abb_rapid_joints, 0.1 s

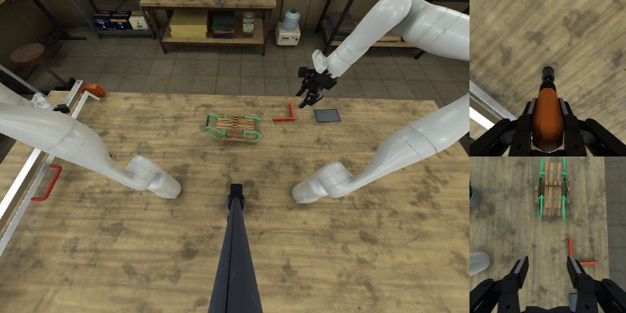R joints -62 45 -104 103 30 76 45, 398 -261 302, 0 34 -94, 100 0 0, 60. L joints -70 21 -5 96 4 63 104, 225 728 230, -2 2 -100, -64 -77 0, 33. Camera -101 2 803, 41 1 -91, 3 -100 0
T_ROB_R: MoveAbsJ [-62.3,45.4,-103.8,103.1,29.9,75.9,45.0], vmax, fine, tool0;
T_ROB_R: g_MoveTo 60.1;
T_ROB_L: MoveAbsJ [-70.1,20.8,-4.7,95.9,3.5,62.8,104.0], vmax, fine, tool0;
T_ROB_L: g_MoveTo 32.9;

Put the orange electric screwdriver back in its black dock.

T_ROB_L: MoveAbsJ [-69.9,21.9,-4.5,98.0,3.7,59.5,103.7], vmax, fine, tool0;
T_ROB_L: g_MoveTo 23.2;
